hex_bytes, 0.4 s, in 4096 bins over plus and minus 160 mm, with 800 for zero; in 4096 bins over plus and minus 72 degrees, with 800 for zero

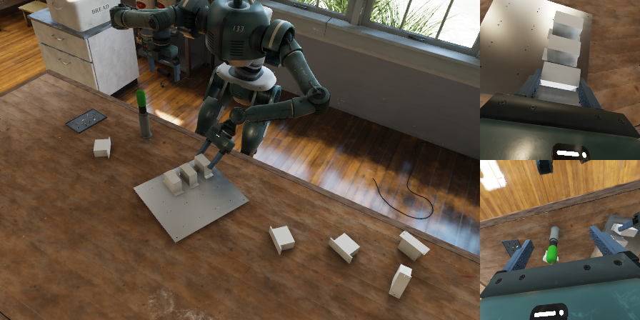R -249 818 1348, 0 100 0, 86 0 -51, 110. L -75 1025 1084, -55 71 -44, -62 0 79, 66. Base. Camera 1091, 4 68 73, 100 -5 0

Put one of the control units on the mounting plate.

8008008008008008000007F87EF8138008008007D8800800800
